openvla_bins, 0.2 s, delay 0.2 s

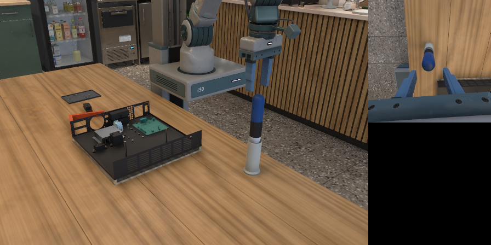R 189 -100 854, 0 91 42, -76 28 -59, 51. Base. Camera 1304, 0 -90 -43

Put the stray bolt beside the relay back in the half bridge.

100 132 147 127 155 141 103 128 128 128
